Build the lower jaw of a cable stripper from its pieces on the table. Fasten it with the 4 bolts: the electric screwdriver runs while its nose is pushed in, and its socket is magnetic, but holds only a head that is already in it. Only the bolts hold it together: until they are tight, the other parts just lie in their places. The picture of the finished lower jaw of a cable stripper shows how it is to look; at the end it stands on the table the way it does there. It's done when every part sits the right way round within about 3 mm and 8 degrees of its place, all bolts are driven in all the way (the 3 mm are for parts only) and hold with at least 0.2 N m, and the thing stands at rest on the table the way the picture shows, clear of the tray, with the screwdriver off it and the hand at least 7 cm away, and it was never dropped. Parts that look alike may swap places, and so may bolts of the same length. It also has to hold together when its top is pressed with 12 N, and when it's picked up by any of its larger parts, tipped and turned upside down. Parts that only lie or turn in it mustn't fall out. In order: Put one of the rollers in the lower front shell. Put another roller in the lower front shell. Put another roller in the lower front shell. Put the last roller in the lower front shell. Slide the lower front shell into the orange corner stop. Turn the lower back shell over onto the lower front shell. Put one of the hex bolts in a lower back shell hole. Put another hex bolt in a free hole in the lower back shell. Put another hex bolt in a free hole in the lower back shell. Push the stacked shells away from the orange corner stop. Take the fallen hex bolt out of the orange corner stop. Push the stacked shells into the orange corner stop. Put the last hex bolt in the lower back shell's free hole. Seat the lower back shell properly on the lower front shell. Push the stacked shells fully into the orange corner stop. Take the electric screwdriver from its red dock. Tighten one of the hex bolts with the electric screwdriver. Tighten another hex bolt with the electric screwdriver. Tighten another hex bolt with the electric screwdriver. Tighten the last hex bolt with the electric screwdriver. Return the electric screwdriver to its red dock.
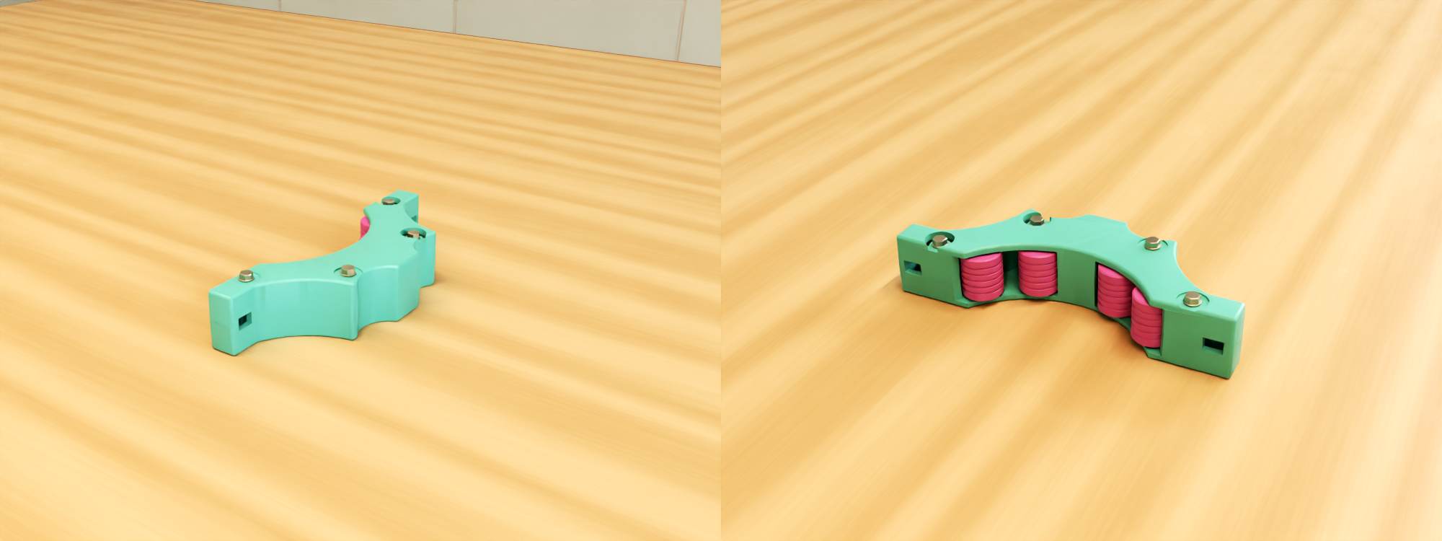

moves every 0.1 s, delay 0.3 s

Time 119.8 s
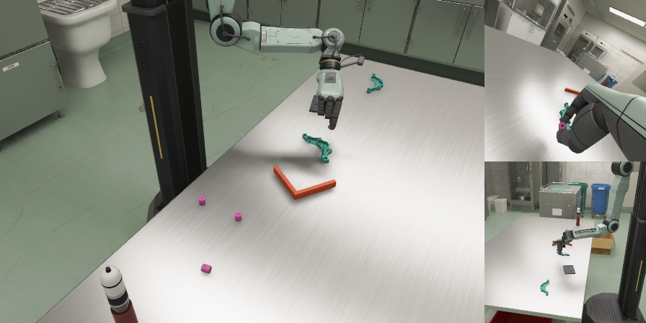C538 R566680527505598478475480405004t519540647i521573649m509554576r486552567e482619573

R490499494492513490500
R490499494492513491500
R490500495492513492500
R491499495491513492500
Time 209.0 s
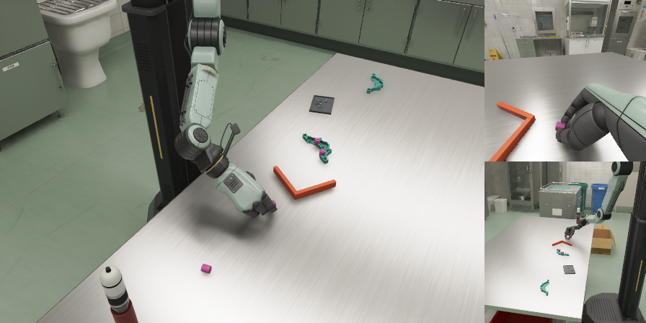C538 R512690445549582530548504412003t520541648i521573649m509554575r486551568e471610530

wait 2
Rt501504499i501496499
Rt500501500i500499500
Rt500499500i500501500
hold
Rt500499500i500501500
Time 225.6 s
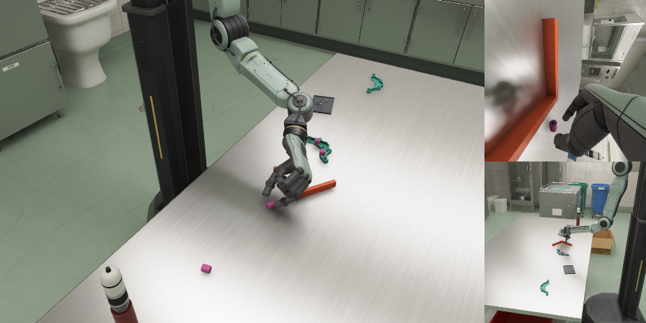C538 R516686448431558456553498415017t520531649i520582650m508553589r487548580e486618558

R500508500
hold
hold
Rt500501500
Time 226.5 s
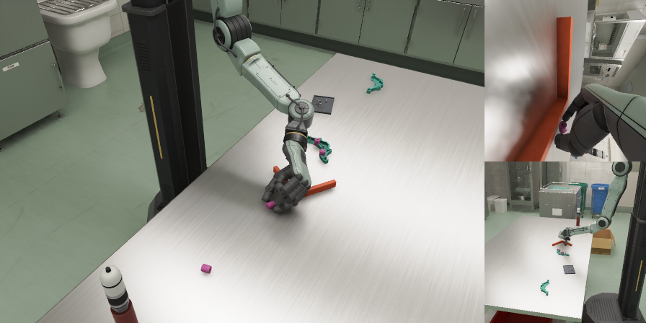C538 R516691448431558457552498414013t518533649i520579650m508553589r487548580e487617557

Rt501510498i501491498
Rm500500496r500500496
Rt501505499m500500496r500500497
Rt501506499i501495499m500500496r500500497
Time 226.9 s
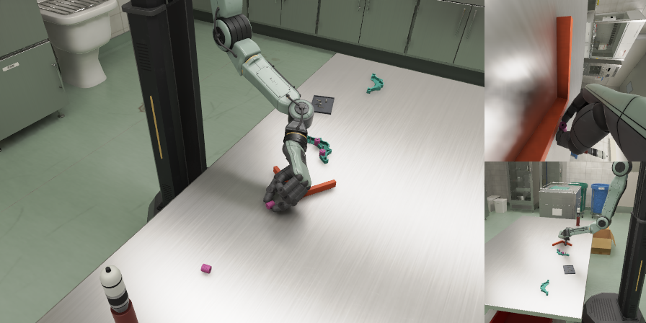C538 R516691448431558457552498414004t519539647i521573649m508553586r487548576e487617557

Rm500500496r500501497
Rt501506499i501494499m500500496r500501497
Rt501507499m500500496r500501497
Rt501507498i501493498r500501497
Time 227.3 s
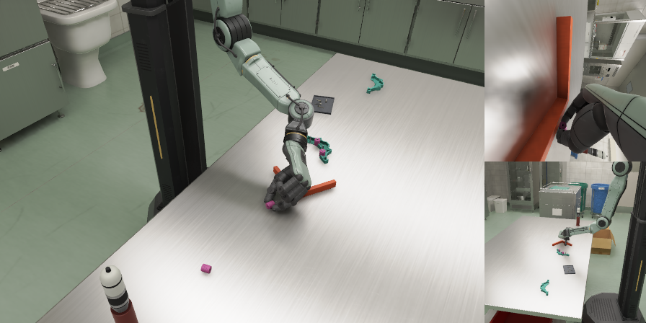C538 R516691448431558457552498414003t519540648i521573649m508553581r487549572e487617557

Rt501508498m500501498
Rr500502498
Rm500501499
hold
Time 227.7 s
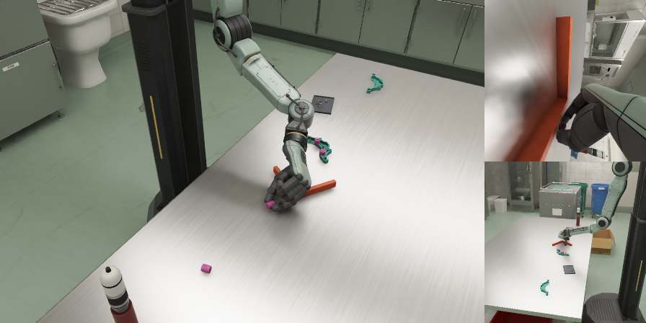C538 R516691448431558457552498414003t519541648i521573649m508554577r486550568e487617557

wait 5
R500500500
R500497500
R501492501501500499500
R502487502501499498500
R504485504503498497500
R505486510505495496500
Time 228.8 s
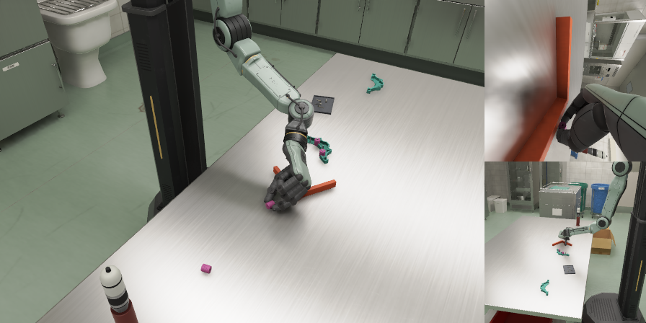C538 R516690448431558457552498414004t519541648i521573649m508554576r486552567e487617558

R508487514507493494500
R510490517509491492500
R512491517511490490500
R512492517512490490500
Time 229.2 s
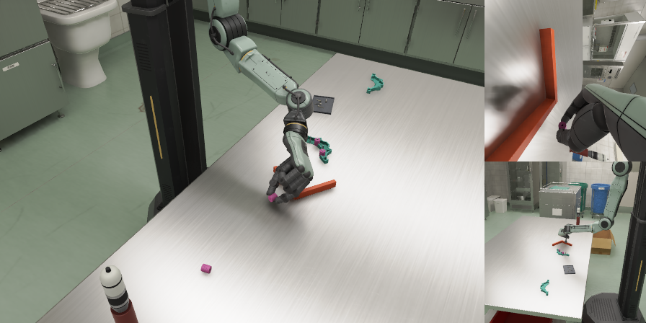C538 R518685451435563457555499417004t519541648i521573649m508554576r486552567e483618562

R513493517512490491500
R513494518513490492500
R512495518513491492500t502508498
R512496518514491492500
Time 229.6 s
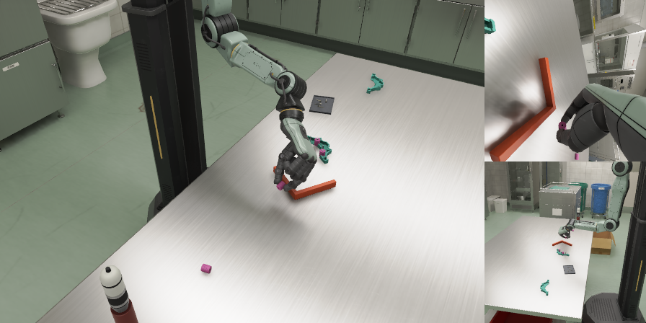C538 R524681458451577460567504426004t519541648i521573649m508554576r486552567e477619569

R512496518514490493500
R513496518515490493500
R513497518515491494500
R514497517515491495500i501492498
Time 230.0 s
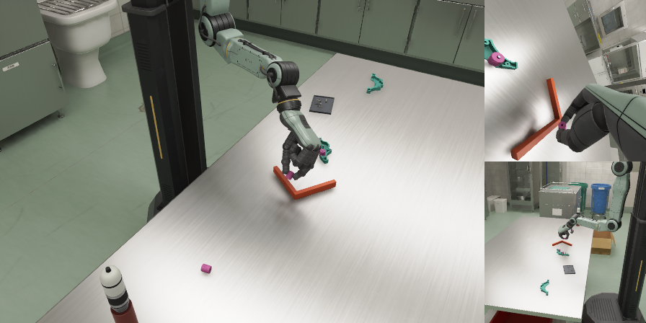C538 R531679468468590471579509440003t520541648i521573649m508554576r486552567e475619571

R514498517516491496500t501507498
R514498517517491496500
R515498517517491496500
R515498516517492497500
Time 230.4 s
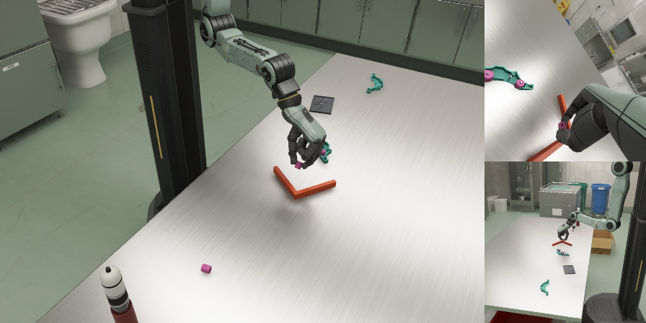C538 R536678476478596485587512453003t520541648i521573649m508554576r486552567e476619568

R515499517517492499500t500508498
R516500518517492499500
R516500518517492500500
R516501518517492501500
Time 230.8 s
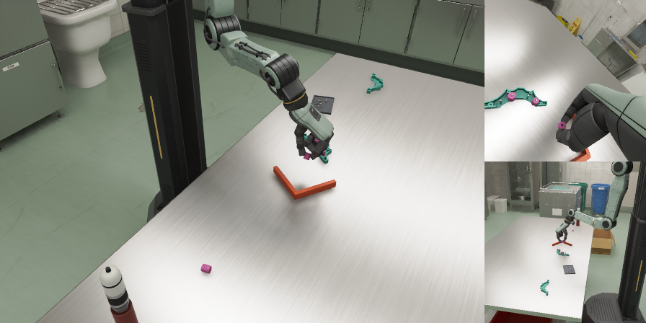C538 R544677485484598509594518471003t520541648i521573649m508554576r486552567e482618558

R517503518517492501500
R517503518517492501500
R516503518516492502500
R515504517515493503500
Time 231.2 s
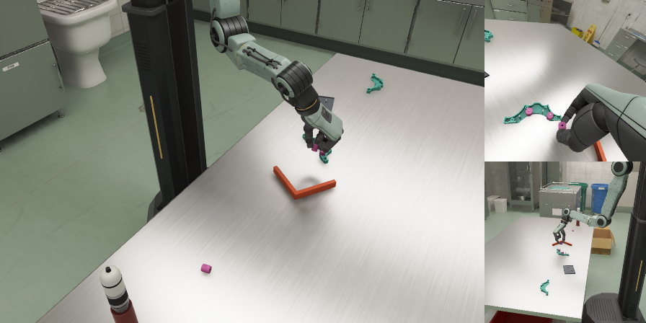C538 R551677494481593530597523488003t519541648i521573649m508554576r486552567e488615548

R513506515513495503500
R510508511509497502500
R506508507505498501500
R502506503503499500500t502507498
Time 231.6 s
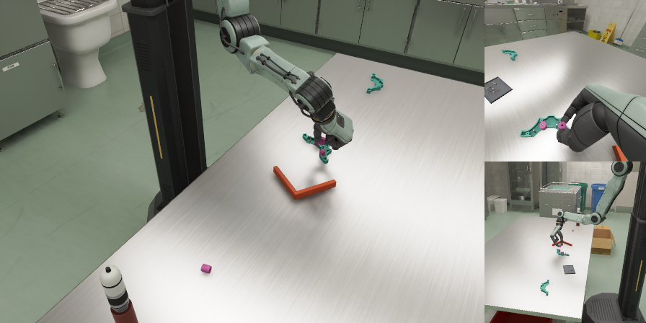C538 R557678503473583549596527506003t519541648i521573649m508554576r486552567e497611539

R500504501501500500500
R499502500
Rt501508498
R500500500
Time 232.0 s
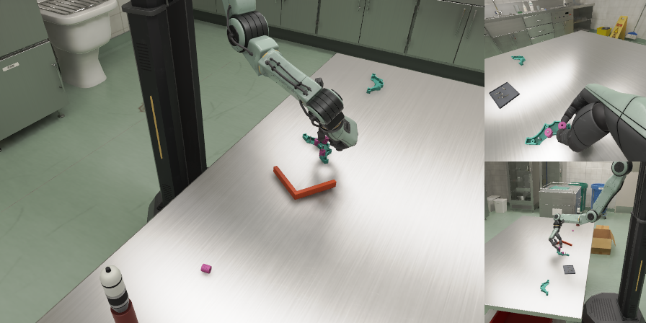C538 R559681506470579554595528511003t520541648i521573649m508554576r486552567e499609536

hold
hold
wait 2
Rt500508498
hold
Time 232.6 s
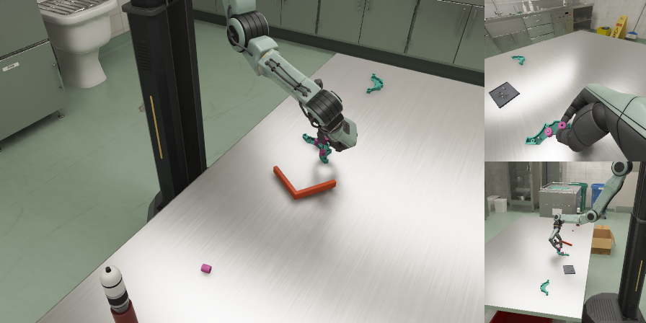C538 R559681506471579554595529510003t520541648i521573649m508554576r486552567e499609536

hold
Rt501508498
hold
hold
hold
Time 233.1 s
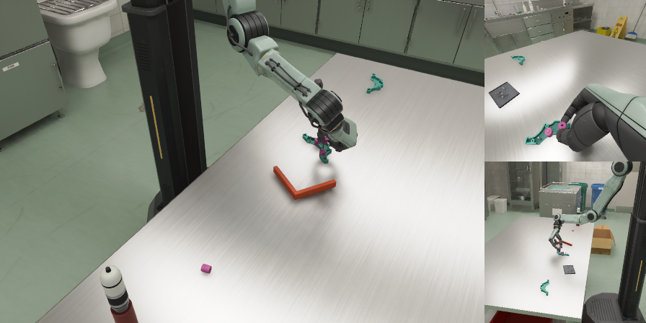C538 R559681506471579554595529510003t519541648i521573649m508554576r486552567e499609536

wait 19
R500502499501500501500
R499504499501501502500
R499504499501501502500
R499504499t502508498
hold
R500501500
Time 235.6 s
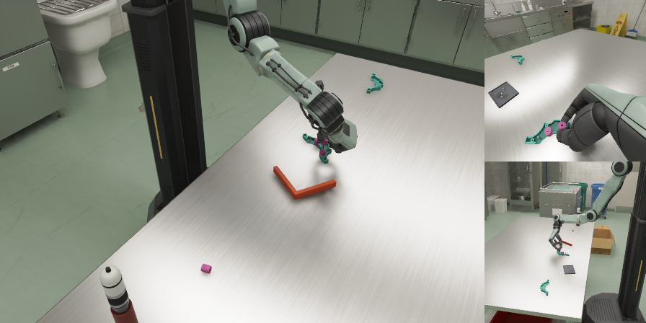C538 R559682506469577555595531510003t519541648i521573649m508554576r486552567e500608534

R501502501t501508498
hold
R501501501
hold
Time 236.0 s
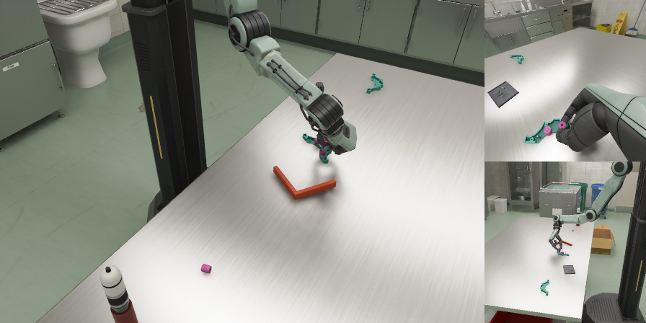C538 R559683505469577555595531510003t520541648i521573649m508554576r486552567e501608534

R500500500
R498500500
R497500500501500497500
R497500500502500494500
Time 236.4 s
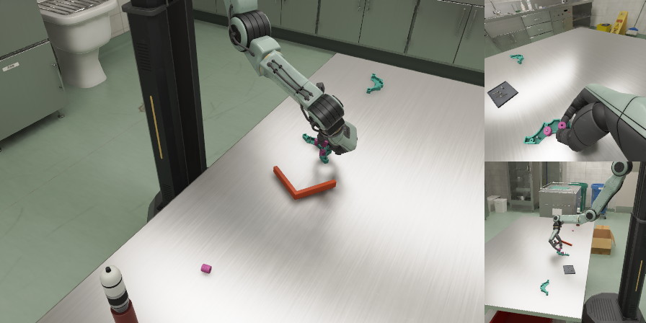C538 R559683506469577555595531510003t520541648i521573649m508554576r486552567e501608534

R496500500502500489500t500508498
R495500500502500485500
R495500500503500484500
R497500499503500487500
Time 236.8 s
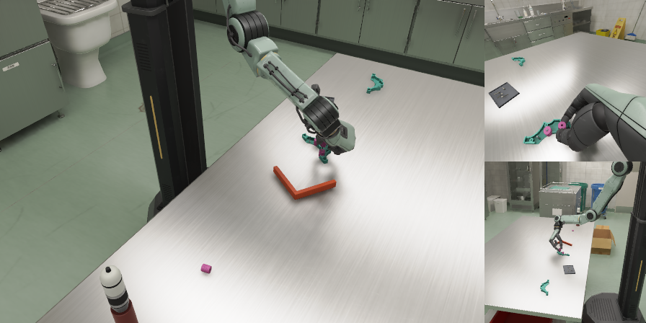C538 R558683506477579557597521511003t520541648i521573649m508554576r486552567e498609534

R499500499502500493500
R500500500
hold
hold
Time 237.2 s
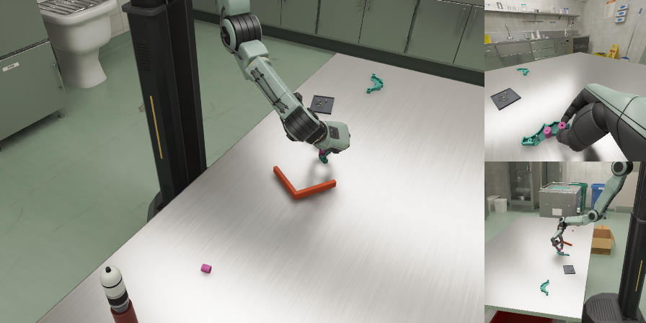C538 R557683505491580560599502511003t519541648i521573649m508554576r486552567e494609534

R500500500
hold
hold
hold
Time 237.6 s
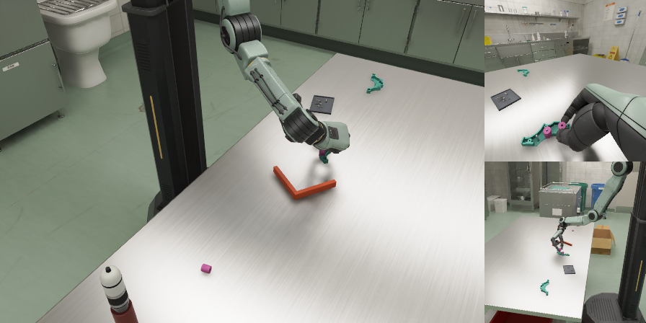C538 R557684506491580560599502511003t519541648i521573649m508554576r486552567e495609534

Rt502508497
hold
hold
Rt501508498
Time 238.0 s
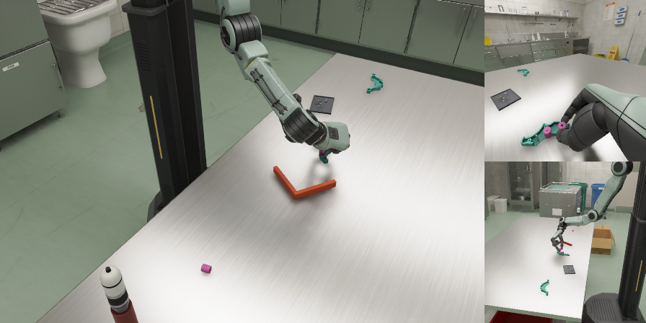C538 R557684505491580560599502511003t519541648i521573649m508554576r486552567e495609534

hold
hold
hold
hold
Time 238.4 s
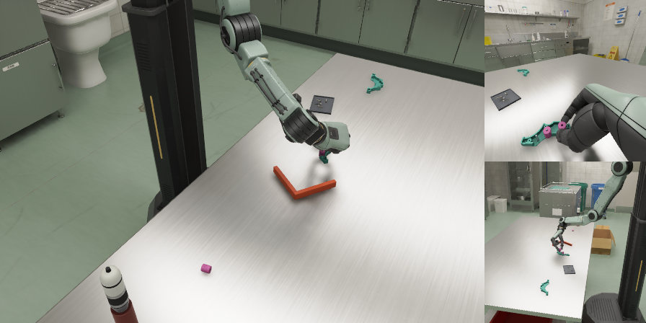C538 R557684505491580560599502511003t520541648i521573649m508554576r486552567e495609534

hold
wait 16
R500501500
R500503500
R500505500
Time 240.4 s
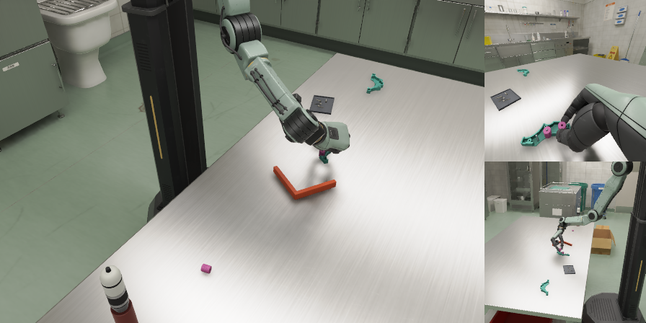C538 R557684505491580560599502511003t520541648i521573649m508554576r486552567e495609534

R500505500
R501504500
R501503500
hold
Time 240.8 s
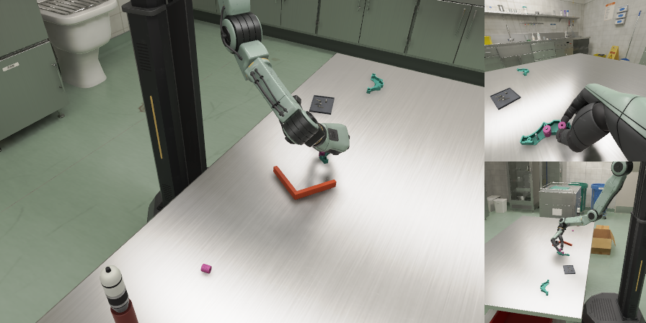C538 R557685506491580560599502511003t520541648i521573649m508554576r486552567e495609533

hold
hold
Rt500508498
hold
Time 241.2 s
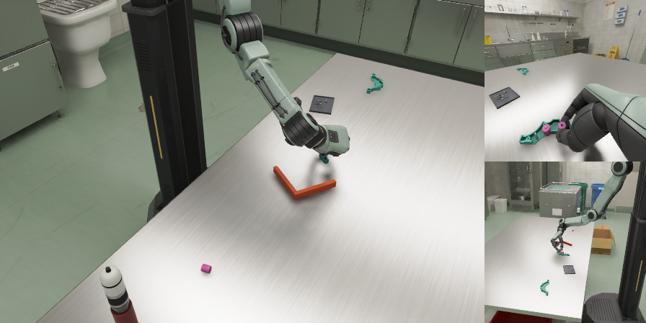C538 R558686505491580560599502511003t520541648i521573649m508554576r486552567e495608532

Rt501506499i501494499
Rt501502500i500498500
Rt501500500i500501500
Rt500499500
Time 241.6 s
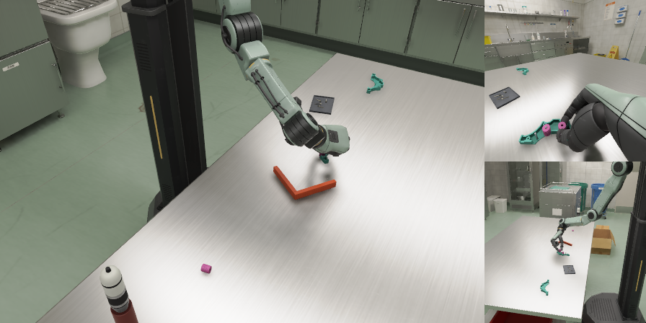C538 R558686505491580560599502511004t519541648i521573650m508554576r486552567e495608533

Ri500501499
Rt500499500
Rt500497500i499502500
Rt500498499
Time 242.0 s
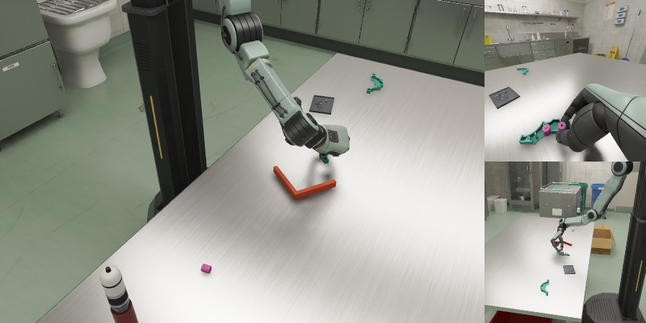C538 R558686505491580560599502511006t519539649i521574649m508554576r486552567e495608533

Rt501497500i500502501m500499503r500499503
Rt500497500m500498505r500499506
Ri500502500m500499509r500499506
Rm500501506r500499507
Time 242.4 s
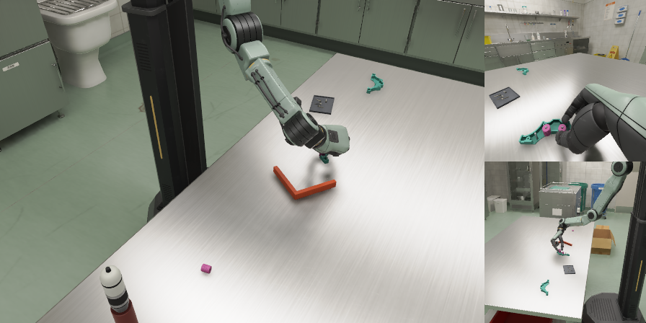C538 R558686505491580560599502511009t519536648i521577650m508554577r487551568e495608533

Rm500500503r500499506
Rm499500503r500498505
hold
Rm500500503
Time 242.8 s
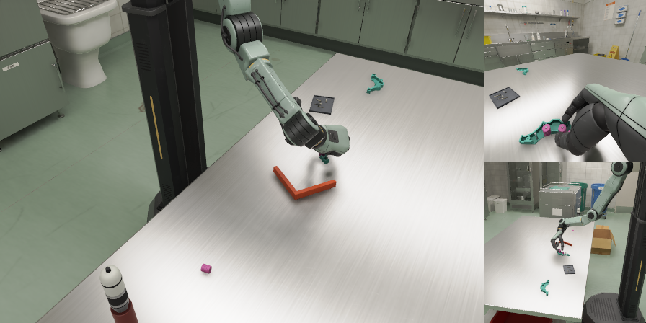C538 R558686505491580560599502511012t519534648i521579650m508553585r487550577e495608533

Rm500500503
hold
hold
hold
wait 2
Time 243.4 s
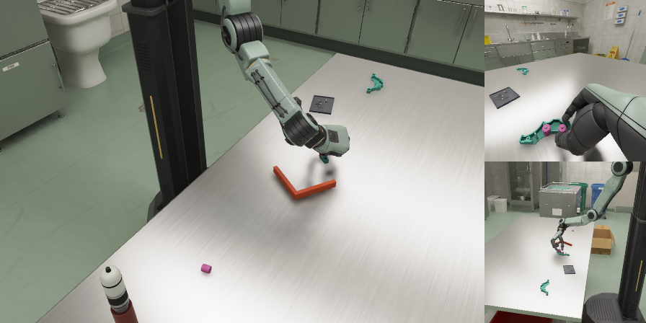C538 R558686505491580560599502511012t519534648i521579650m508552589r487548580e495608533

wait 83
R500498500
R500495499
R499491495499500499500
R497487490497501499500t500498500i499501500
R494487480494503500500t500496500i499503500
R491489468491504499500
R486491460489505499500
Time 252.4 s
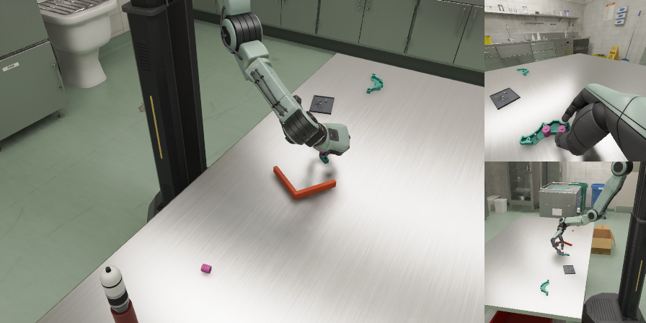C538 R557683504492581559599502511012t519534648i521579650m508552589r487548580e494609534

R482494455488505499500
R479495454487505500500
R478495455487505500500
R476496457487505500500
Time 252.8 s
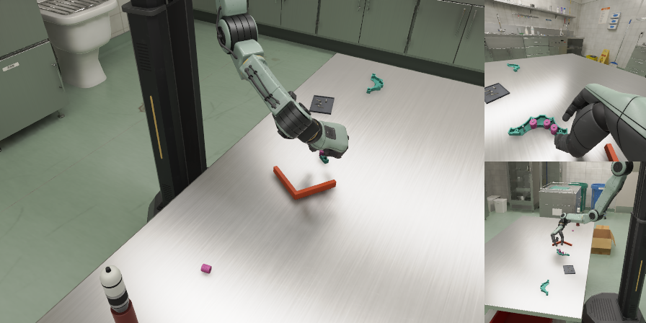C538 R553679489497588547600501504017t519530648i520581650m508553589r487548580e491609531

R473497458487506500500
R470496459487506501500
R469494461487505501500
R467494463487505501500
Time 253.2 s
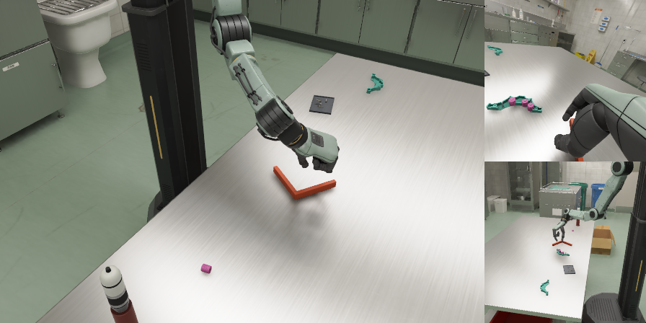C538 R544678470500595531600501497018t519530648i520581650m508553589r487548580e488608528

R465495464487505502500
R463496466488505502500
R462497467488505502500
R461498469488505502500
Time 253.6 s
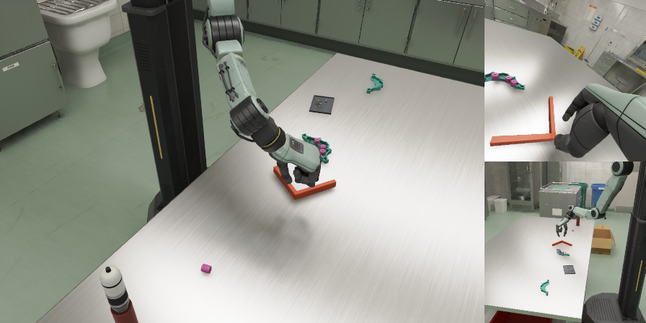C538 R528676450502599510599500487018t519530648i520581650m508553589r487548580e481608526

R460497471488505502500
R462496474489505503500
R466496477491504503500
R473497482493503502500
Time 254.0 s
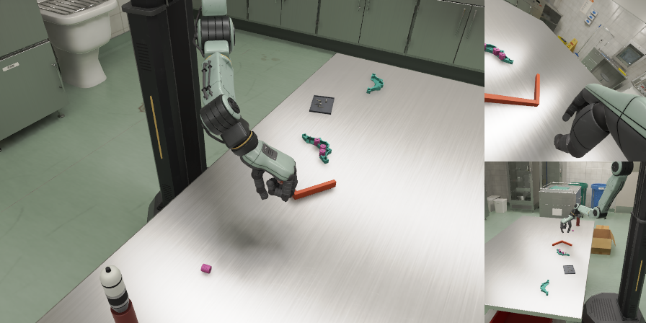C538 R511674435500600492598499479018t519530648i520581650m508553589r487548580e475607525

R481498489495502501500
R490500496497502501500
R497500499
hold
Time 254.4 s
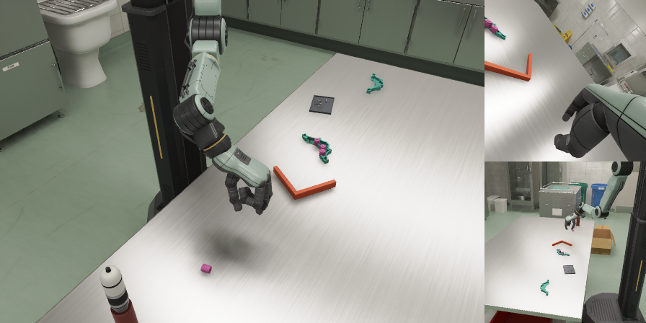C538 R497673425496598480597498474018t519530648i520581650m508553589r487548580e471607524

hold
hold
hold
R500501501
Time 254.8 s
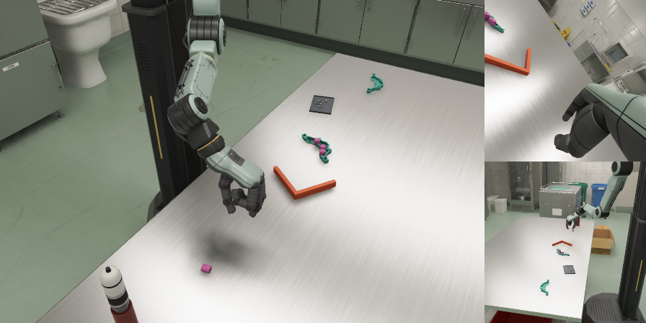C538 R496673424495598479596498473018t519530648i520581650m508553589r487548580e471607524

R500507501e500507500
R500515500e500516500
R500521500e500523500
R500522500e500524500
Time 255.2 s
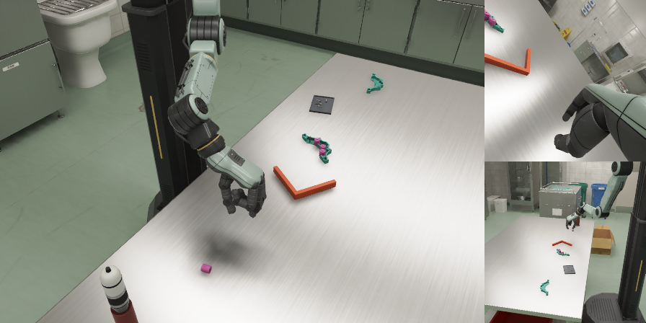C538 R496673424495598479596499473018t519530648i520581650m508553589r487548580e471607524

R500521500e500522500
R500515500e500516500
hold
hold
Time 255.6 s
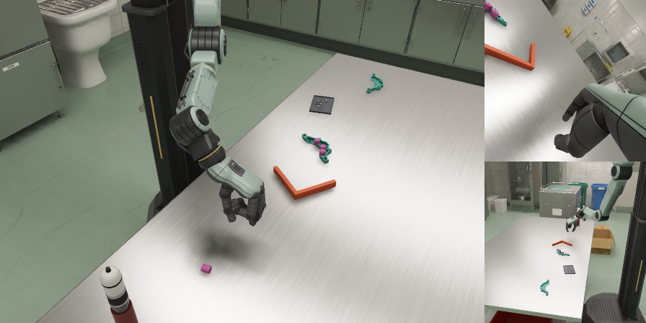C538 R496683424495598479596499473018t519530648i520581650m508553589r487548580e471618524

hold
hold
hold
hold
